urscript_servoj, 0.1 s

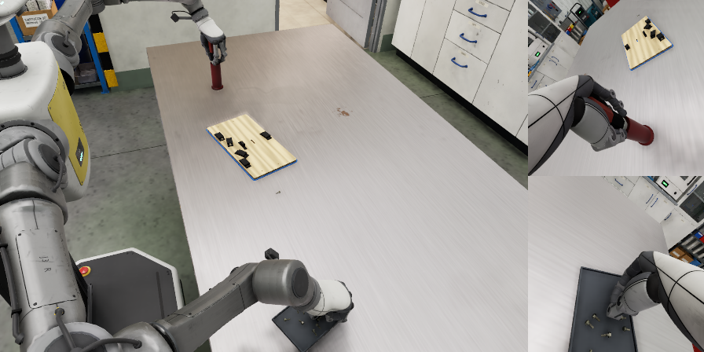R joints 24 87 -48 114 45 -40 59, 578 -486 6, 0 4 -100, 100 -5 0, 0, tips 19 46 122, 20 55 124, 7 47 75, -11 44 67. L joints 40 93 -42 92 123 -60 -58, 571 550 122, 6 7 -100, -52 85 2, 18, tips 15 -32 134, 31 -65 135, 6 -67 134, -11 -43 68. Torso joints 604. Base. Camera 327 -848 794, 22 70 -67, 95 -30 0
servoj([0.4146, 1.5254, -0.8442, 1.9949, 0.7889, -0.6990, 1.0240]) # right
rq_move(255) # right
set_thumb([0.019, 0.046, 0.122]) # right
set_index([0.020, 0.055, 0.124]) # right
set_middle([0.007, 0.047, 0.075]) # right
set_ring([-0.011, 0.044, 0.067]) # right
servoj([0.7059, 1.6279, -0.7375, 1.6048, 2.1448, -1.0546, -1.0090]) # left
rq_move(210) # left
set_thumb([0.015, -0.032, 0.134]) # left
set_index([0.031, -0.065, 0.135]) # left
set_middle([0.006, -0.067, 0.134]) # left
set_ring([-0.011, -0.043, 0.068]) # left
set_torso([0.604])
set_base([0.000, 0.000, 0.0000])

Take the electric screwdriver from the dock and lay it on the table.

servoj([0.4148, 1.5231, -0.8455, 1.9928, 0.7880, -0.7001, 1.0233]) # right
set_thumb([0.019, 0.050, 0.121]) # right
set_index([0.021, 0.052, 0.122]) # right
servoj([0.7065, 1.6258, -0.7394, 1.6053, 2.1396, -1.0543, -1.0091]) # left
rq_move(254) # left
set_thumb([0.021, -0.075, 0.112]) # left
set_index([0.022, -0.041, 0.124]) # left
set_middle([0.006, -0.049, 0.124]) # left
set_ring([-0.011, -0.043, 0.066]) # left
set_base([0.000, 0.000, -0.0001])
